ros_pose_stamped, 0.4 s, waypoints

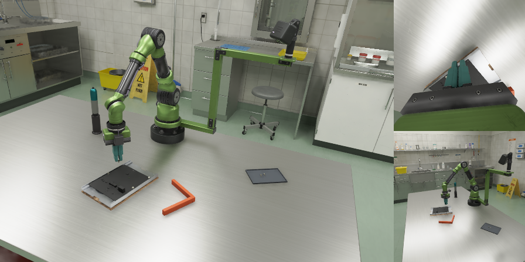R 359 -35 61, 0 0 -100, -74 67 0, 6. Camera 1200 601 703, -84 -31 -44, -38 92 7
pose: {position: {x: 0.3594, y: -0.0352, z: 0.0606}, orientation: {x: 0.407, y: -0.914, z: -0.002, w: 0.001}}
gripper: {position: 0.0060}

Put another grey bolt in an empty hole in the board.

pose: {position: {x: 0.3595, y: -0.0361, z: 0.0511}, orientation: {x: 0.406, y: -0.914, z: -0.001, w: 0.000}}
gripper: {position: 0.0041}
